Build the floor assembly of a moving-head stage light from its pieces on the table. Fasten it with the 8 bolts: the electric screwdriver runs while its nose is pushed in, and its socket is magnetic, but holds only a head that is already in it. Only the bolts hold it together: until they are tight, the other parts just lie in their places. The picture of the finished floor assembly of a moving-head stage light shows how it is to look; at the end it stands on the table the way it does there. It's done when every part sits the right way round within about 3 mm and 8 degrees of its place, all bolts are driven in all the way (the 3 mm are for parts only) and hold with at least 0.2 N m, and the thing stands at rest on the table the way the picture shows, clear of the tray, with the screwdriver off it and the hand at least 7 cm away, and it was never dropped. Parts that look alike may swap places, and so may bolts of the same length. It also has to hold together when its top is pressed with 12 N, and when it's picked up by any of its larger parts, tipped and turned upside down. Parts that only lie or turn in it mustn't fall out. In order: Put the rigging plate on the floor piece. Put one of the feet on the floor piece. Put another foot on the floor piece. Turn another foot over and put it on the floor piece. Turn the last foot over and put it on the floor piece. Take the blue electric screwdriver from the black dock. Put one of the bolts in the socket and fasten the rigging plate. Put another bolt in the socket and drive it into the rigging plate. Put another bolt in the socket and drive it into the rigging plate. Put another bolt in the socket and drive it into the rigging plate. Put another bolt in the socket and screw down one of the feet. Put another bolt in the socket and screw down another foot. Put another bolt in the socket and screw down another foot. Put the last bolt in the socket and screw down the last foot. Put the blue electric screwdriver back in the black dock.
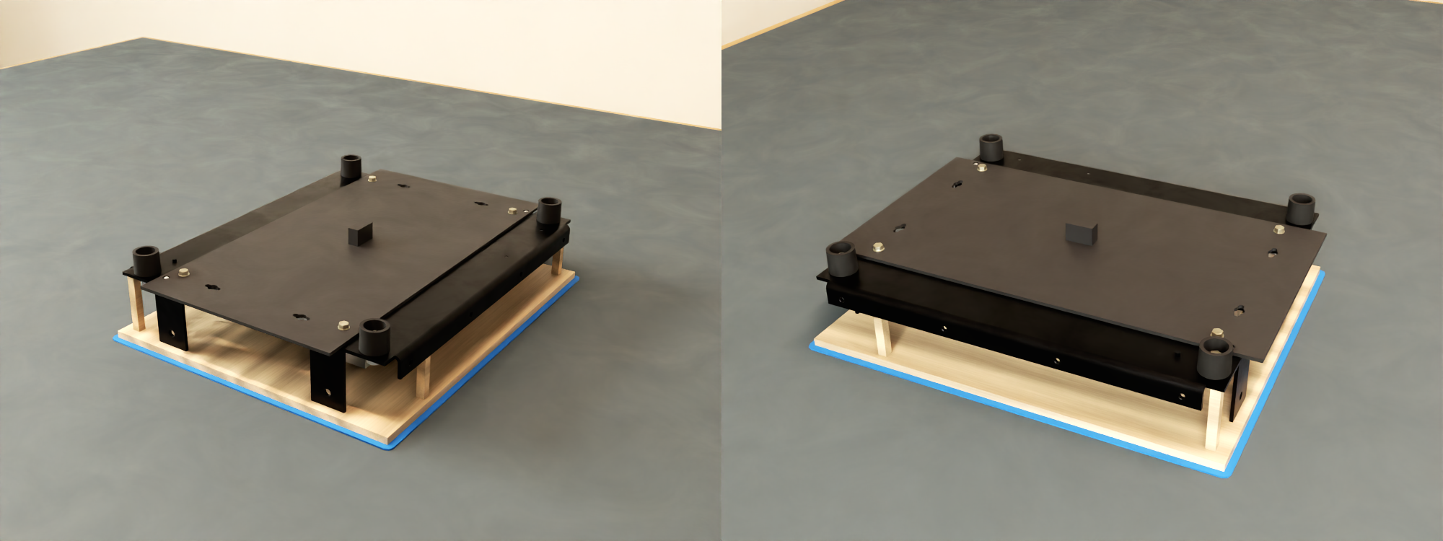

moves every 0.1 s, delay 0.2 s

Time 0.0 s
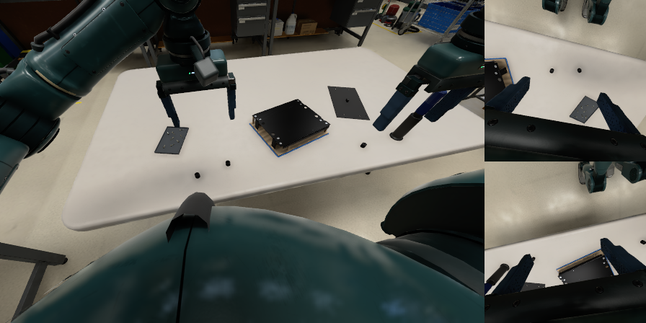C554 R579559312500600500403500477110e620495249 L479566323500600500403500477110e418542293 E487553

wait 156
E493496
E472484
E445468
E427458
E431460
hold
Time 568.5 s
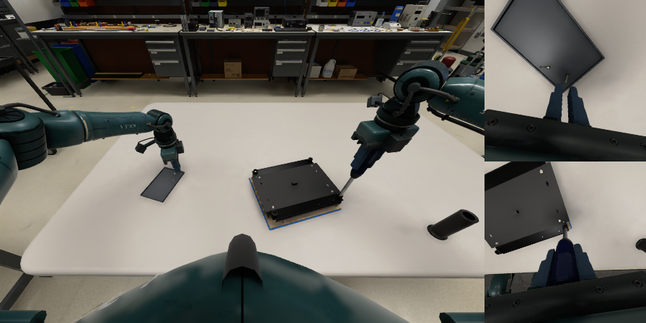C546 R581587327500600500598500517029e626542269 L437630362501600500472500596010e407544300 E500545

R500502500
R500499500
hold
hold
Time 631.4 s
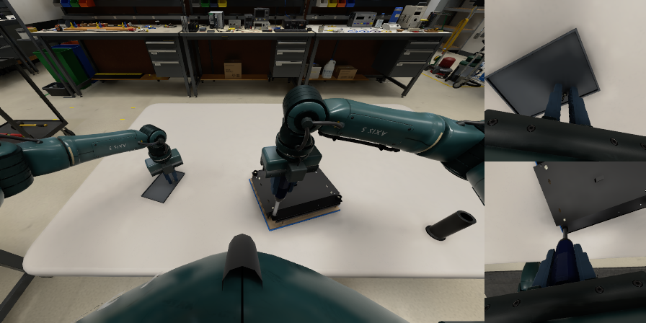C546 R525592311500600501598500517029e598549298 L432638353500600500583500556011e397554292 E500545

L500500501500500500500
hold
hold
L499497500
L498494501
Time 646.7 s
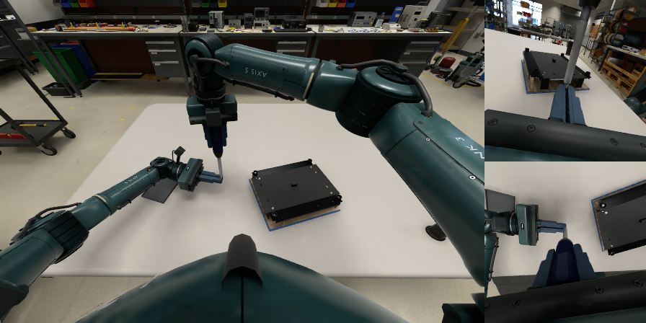C546 R483580340500600499598500518029e550533309 L483618339598507484484500401002e407590280 E500545

R499500497
R501500497
R502500498
R503501500
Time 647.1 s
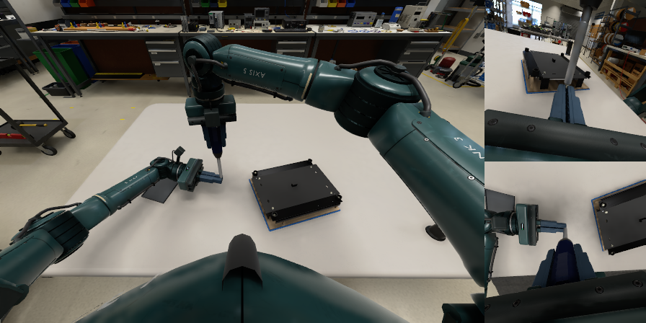C546 R483580340501600500598500517029e550533309 L483618339598507484484500401002e407590280 E500545

R502501501
R501501502
R500500503
R500503502
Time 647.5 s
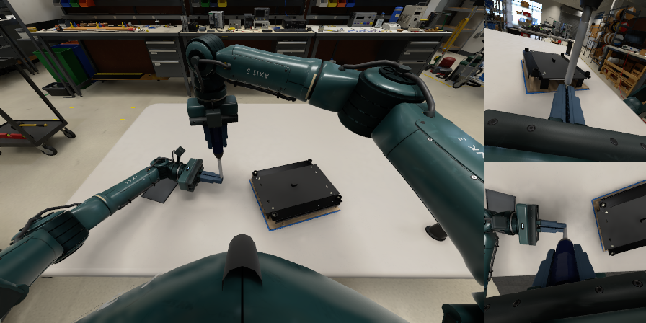C546 R483580339499600500598501517029e551533309 L483618339598507484484500401002e407590280 E500545

R500507500
R500508499 L500498500500500499509
R499506499 L500498500
R500504499
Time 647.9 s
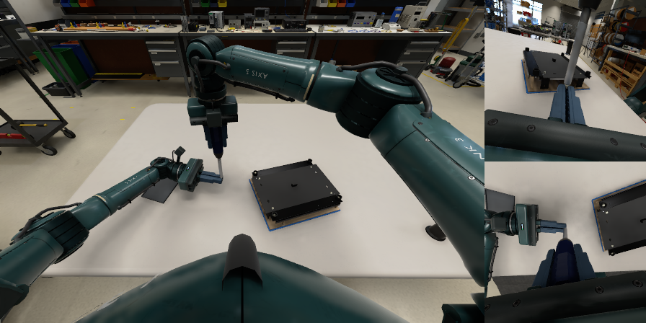C546 R483581340499600499598501517029e551534309 L483618339598508484484500401003e407590280 E500545

R500503498
R501502499
hold
R501503500
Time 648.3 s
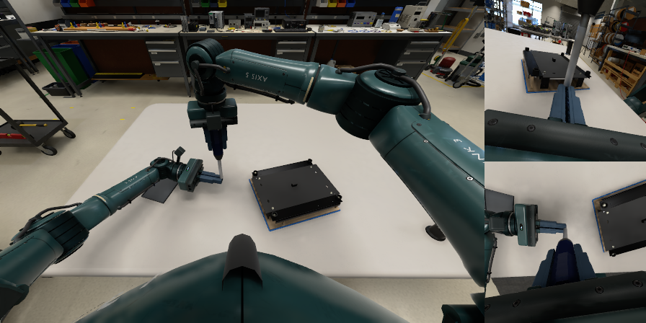C546 R483582340500600500598500517029e551534309 L483618339598507484484500401003e407590280 E500545

R500503501 L500498500500500500500
R500501500
R499498499
R500497499
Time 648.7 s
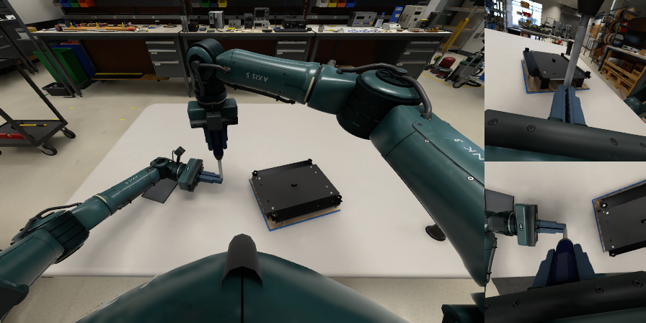C546 R483582340500600499598501518029e551534309 L483618339598507484484500401003e407590280 E500545

hold
hold
hold
hold
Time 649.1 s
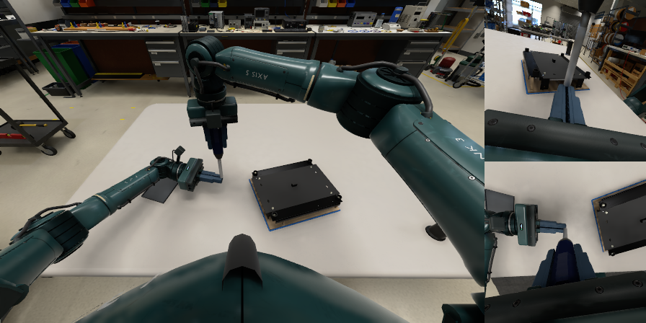C546 R483581340500600500598500517029e551534309 L483617339598507484484500401002e407590280 E500545

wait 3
L500500500500500500515
L500500500500500500508
hold
R500499500
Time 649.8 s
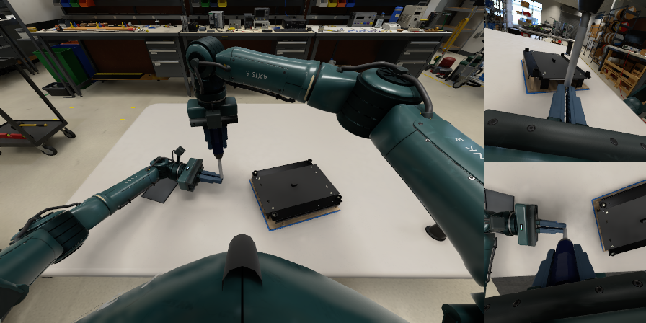C546 R483581339500600499598500517029e551534309 L483618339598508484484500401009e407590280 E500545

hold
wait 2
R500499501
R500497501
R500495500
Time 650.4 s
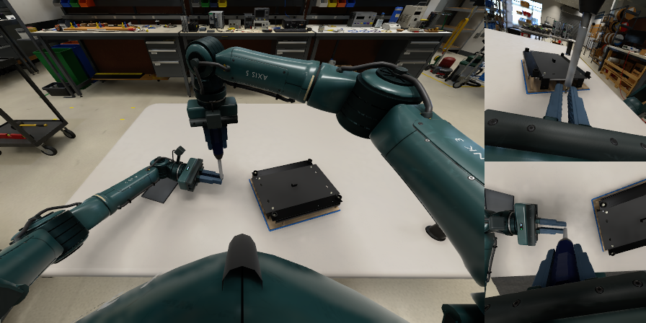C546 R483581339500600499598500517029e551534309 L483617339598507484484500401010e407590280 E500545

R500493499
R500491500
R500490500
R500490500
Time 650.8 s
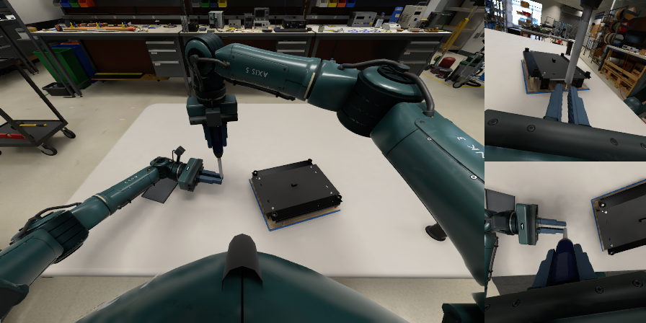C546 R483579340500600499598500517029e551533309 L483618339598507484484500401010e407590280 E500545

R500492500
R500495500
hold
hold
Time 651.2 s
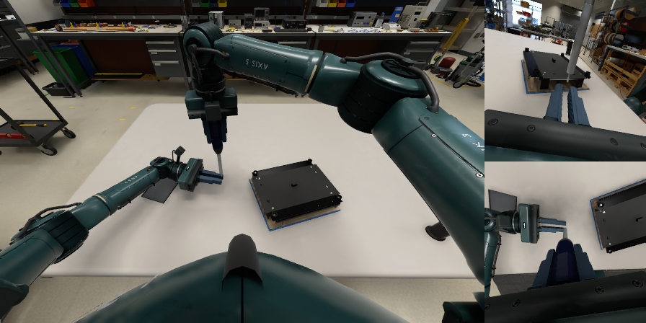C546 R483575340500600500598500517029e550531308 L483618339598507484484500401010e407590280 E500545

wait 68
R502497500 L497500500
R506494501 L493499501
R515492504 L488495502501500504500
R523491507 L484491502502500510500
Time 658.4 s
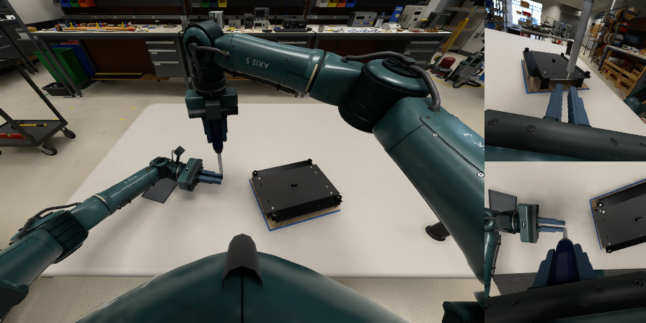C546 R484575340500600500598500517029e551531308 L483618339598507484484500401010e407590280 E500545

R533492510 L480486500503500517500
R541493513 L475482498504500524500
R545497515 L471479497506500530500
R546500515 L467479495506501534500
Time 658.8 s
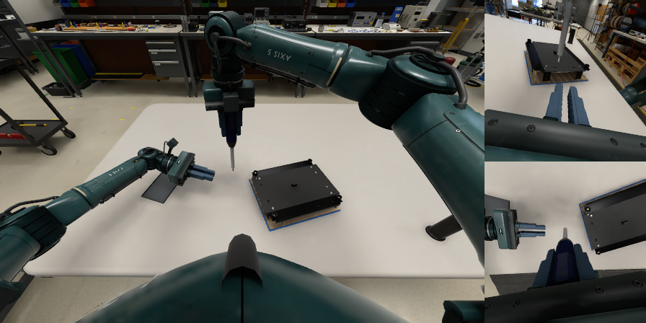C546 R496572343500600500598500517029e558530309 L475613339595526485484500401010e399584279 E500545

R547502515 L462480493506501536500
R546502514 L459483493506500536500
R547503514 L456485493506500536500
R547504513 L454487493506500536500
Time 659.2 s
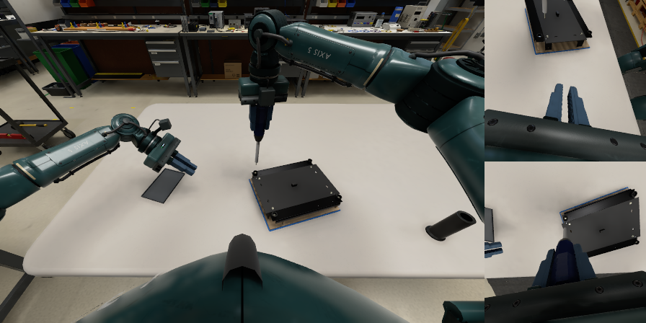C546 R515572350500600500598501517029e573531307 L460604337570570488483500401010e386565277 E500545

R547505513 L453490493506500535500
R546506514 L452493493505500533500
R545507515 L457496494504500527500e495484496
R545508515 L464498495503501520500
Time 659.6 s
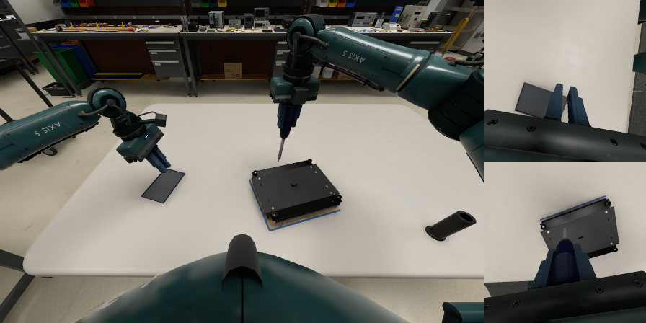C546 R535574356500600500598501518029e585532304 L439599334526597497484501401010e381552276 E500545

R545510514 L474501495501501512500
R544512513 L485503496500500505500
R540512512 L493502498
R533511510
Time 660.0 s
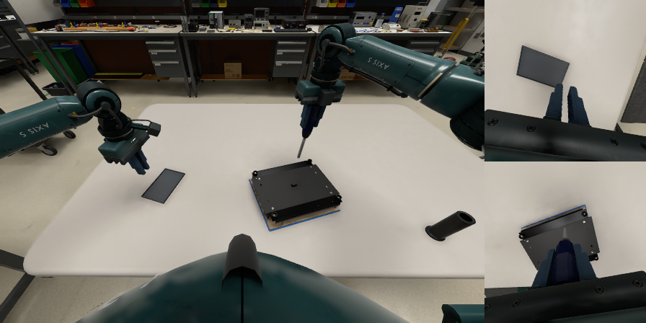C546 R555579363499600500598501517029e594535301 L426598331500600500483501401010e379548273 E500545

R523509507
R514507504
R506503502
hold
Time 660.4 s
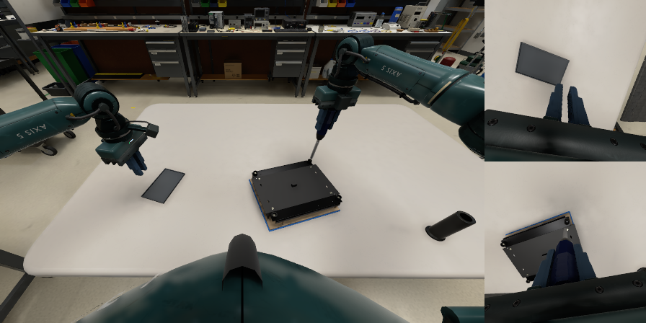C546 R567584366499600500598501517029e598537298 L425599331500600500484500401010e378548272 E500545

R500499500
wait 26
R500500502
R500501504
R500502505
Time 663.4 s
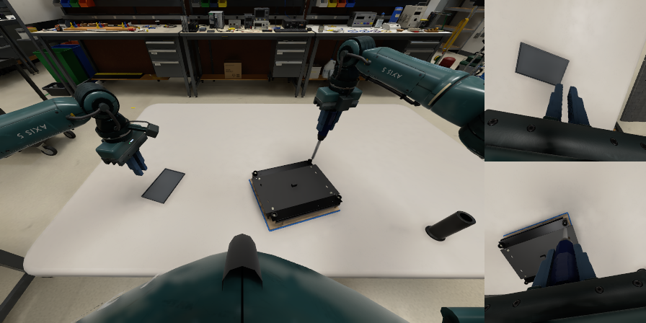C546 R568584367500600500598500517029e598538298 L425599331500600500484500401010e378548272 E500545

R500502505
R500502505
R500503503
R500503501
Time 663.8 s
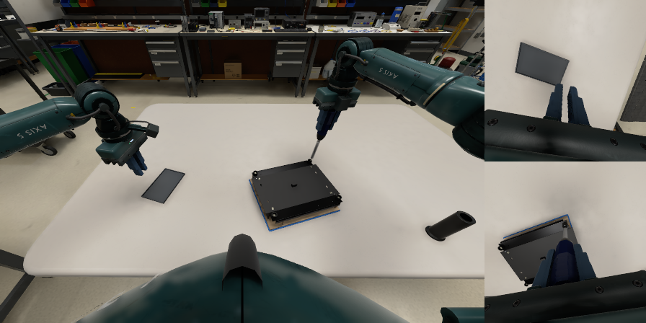C546 R568585369499600500598501517029e596538299 L425599331500600500484500401010e378548272 E500545

R500503500
R500503500
R500503500
R500502500
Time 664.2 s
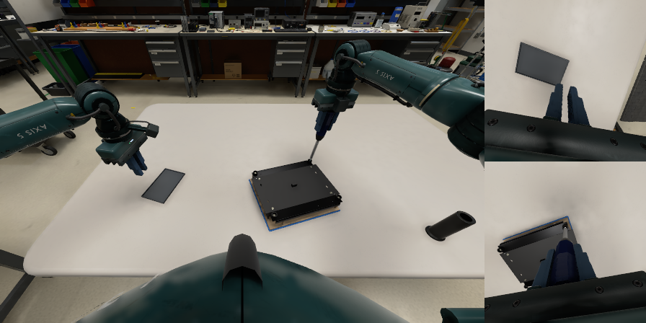C546 R568587370500600500598501517029e595539300 L425599331500600500484500401010e378548272 E500545

R500501500
R500502500
R500503500
R500499500
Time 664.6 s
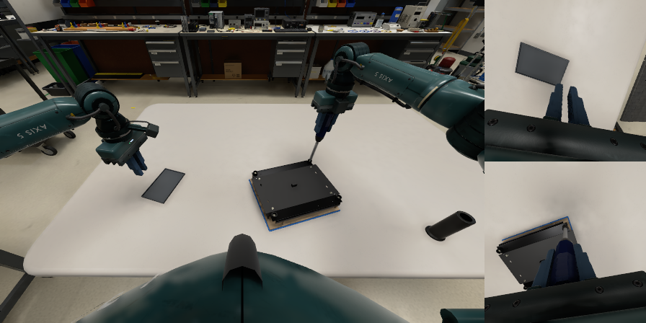C546 R568588370500600500598501517029e595539300 L425599331500600500484500401010e378548273 E500545

hold
hold
hold
hold
hold
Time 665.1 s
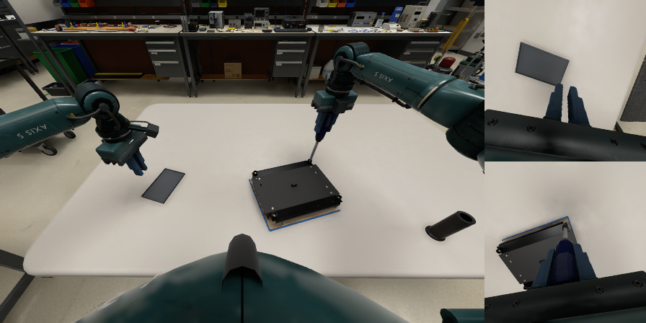C546 R568588370500600500598501517029e595539300 L425599331500600500484500401010e378548272 E500545

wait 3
R500500500
R500502499
R500504499
R500506499
R501505500500500500500
R500505500
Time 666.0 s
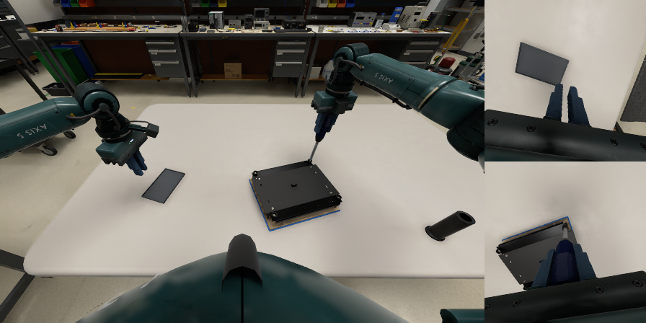C546 R568588370500600500598500517029e596539300 L425599331500600500484500401010e378548273 E500545

hold
hold
R500505499
hold
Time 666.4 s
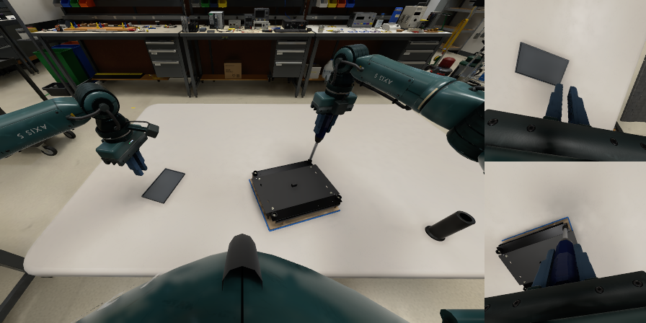C546 R568589370500600501598500517029e596540300 L425599331500600500484500401010e378548273 E500545

R500502499
R501501499
R501502500
R502503501
